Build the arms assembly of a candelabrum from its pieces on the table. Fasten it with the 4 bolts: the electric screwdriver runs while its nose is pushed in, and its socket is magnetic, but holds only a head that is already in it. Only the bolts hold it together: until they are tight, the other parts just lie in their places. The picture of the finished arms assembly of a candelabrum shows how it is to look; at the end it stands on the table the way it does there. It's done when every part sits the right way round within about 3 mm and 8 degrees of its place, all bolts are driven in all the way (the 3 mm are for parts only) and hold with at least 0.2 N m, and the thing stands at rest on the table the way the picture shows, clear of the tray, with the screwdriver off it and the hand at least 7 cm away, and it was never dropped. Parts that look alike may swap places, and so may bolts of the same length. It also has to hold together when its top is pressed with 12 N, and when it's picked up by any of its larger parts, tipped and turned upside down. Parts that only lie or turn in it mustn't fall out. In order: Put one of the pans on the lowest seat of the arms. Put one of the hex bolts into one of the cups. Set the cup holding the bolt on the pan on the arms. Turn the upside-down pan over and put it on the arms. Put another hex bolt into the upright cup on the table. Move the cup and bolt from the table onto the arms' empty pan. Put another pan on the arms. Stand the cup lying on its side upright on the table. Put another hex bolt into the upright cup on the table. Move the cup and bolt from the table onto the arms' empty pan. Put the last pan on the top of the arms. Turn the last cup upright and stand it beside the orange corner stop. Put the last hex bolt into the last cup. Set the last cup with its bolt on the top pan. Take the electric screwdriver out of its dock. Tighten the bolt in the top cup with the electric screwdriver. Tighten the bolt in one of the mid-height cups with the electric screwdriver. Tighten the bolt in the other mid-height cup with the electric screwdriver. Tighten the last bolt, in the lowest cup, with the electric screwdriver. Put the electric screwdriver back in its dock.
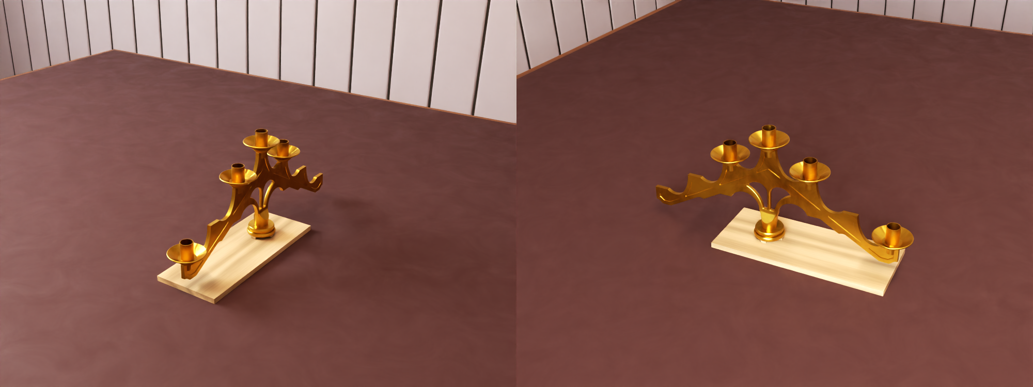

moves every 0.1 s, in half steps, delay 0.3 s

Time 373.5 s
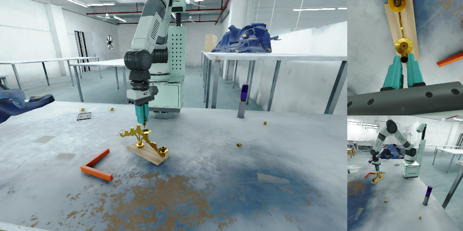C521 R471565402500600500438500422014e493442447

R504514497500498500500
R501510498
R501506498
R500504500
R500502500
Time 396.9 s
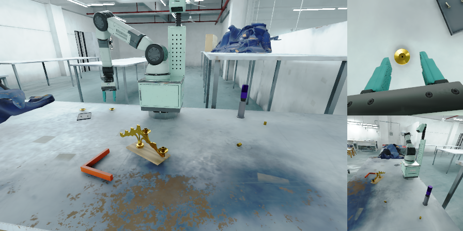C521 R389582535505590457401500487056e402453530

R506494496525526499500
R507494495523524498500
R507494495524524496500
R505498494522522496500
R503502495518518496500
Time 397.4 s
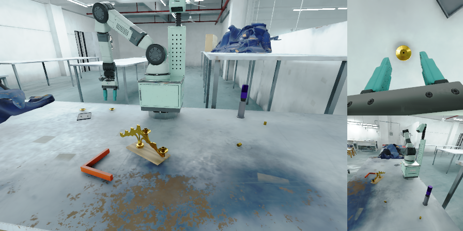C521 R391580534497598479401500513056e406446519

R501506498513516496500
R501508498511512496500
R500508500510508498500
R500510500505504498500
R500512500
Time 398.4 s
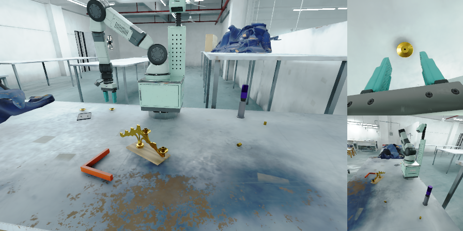C521 R392583533500600500406500533056e405448507

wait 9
R499506502
R501516503
R502528505
R501538507
R502540505
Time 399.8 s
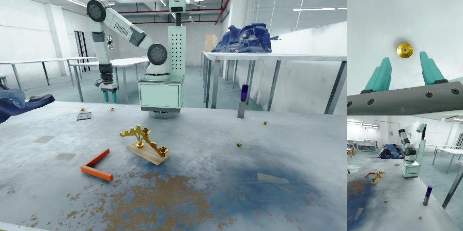C521 R392584533500600500406500533056e403449508

R502536505
R501530503
R502520501
R500512500
R500508500
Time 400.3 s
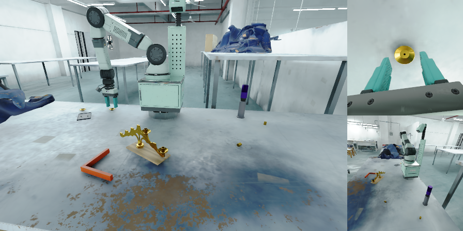C521 R393594534500600500406500533056e398457515

R498506499
hold
R500500500500500500497
hold
hold
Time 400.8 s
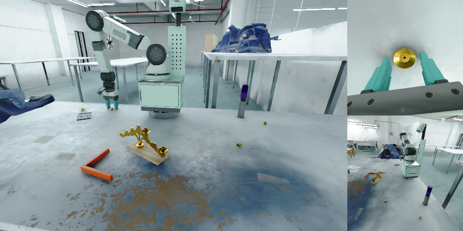C521 R393597534500600500406500533056e397459515

R500500500500500500497
hold
R500500500500500500497
hold
R500500500500500500497
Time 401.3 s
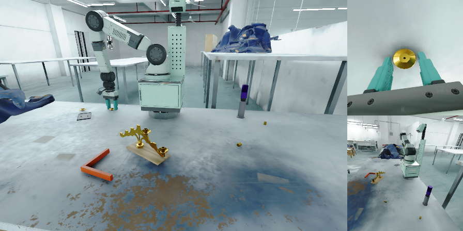C521 R393597534500600500406500533050e397459515

hold
R500500500500500500497
hold
R500500500500500500497
hold
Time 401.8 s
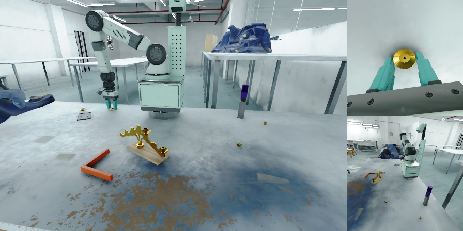C521 R393597534500600500406500533041e397459515

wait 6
Re492520431
hold
hold
hold
hold
hold
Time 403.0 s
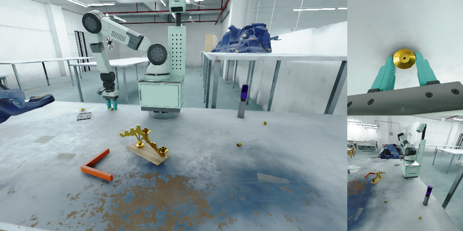C521 R393597534500600500406500533040e396462506

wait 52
R500498500
R500488500
R501478498
R502472487500498500500
R506470474500494500500
R512466459500490500500
R518460446500488500500
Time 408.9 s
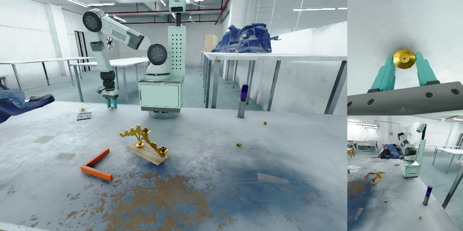C521 R393594534500600500406500533040e398457506

R522456435501486498500
R523454427499482497500
R528456422498478499500
R531458417500476500500
R535458412500474500500
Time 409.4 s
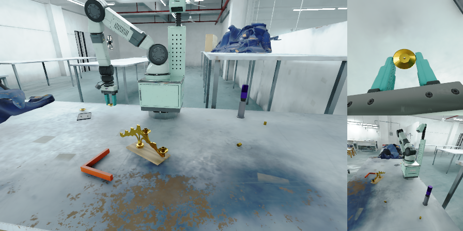C521 R397583519500600500403500522040e409445495

R538460416500474500500
R539464414498472499500
R539470412498470499500
R540474415501470498500
R544478412501468498500
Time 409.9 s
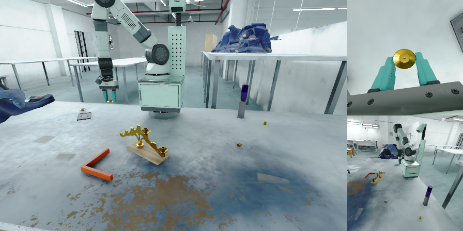C521 R406571496500600500400500498040e428434481

R545480415500468500500
R548482417500468500500
R553482417498470499500
R556486419498470499500
R557490421500470500500
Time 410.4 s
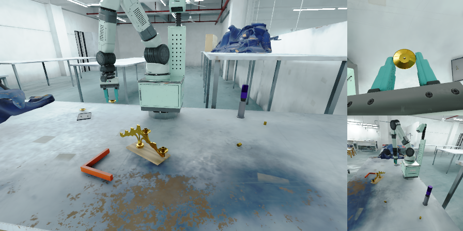C521 R418565473500600501405501469040e449429468

R557492421500472500500
R554496420500472500500
R553500417498472499500
R549500415498476499500
R548500414500478500500
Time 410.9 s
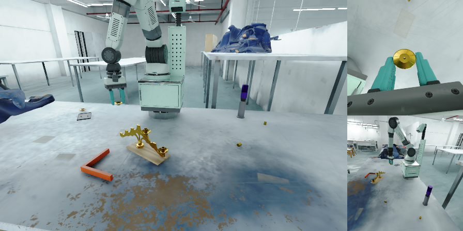C521 R434562451500600501417501444040e468429460

R544504421500480500500
R539510428498484499500
R534510437498486499500
R528508449500490500500
R521508463500494500500
